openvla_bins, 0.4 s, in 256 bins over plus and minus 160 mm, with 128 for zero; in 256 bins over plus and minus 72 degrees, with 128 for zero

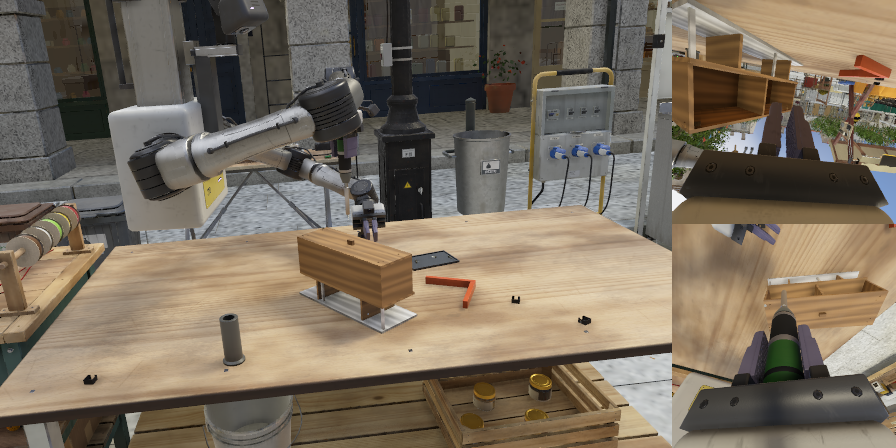R 21 -184 1430, 6 95 30, 72 17 -67, 33. L 101 30 1584, 8 68 -72, 100 -8 3, 10. Base. Camera 629, -6 -95 -30

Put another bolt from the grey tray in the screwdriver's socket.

60 122 109 128 129 128 1 173 124 152 187 146 128 27 128 128 128
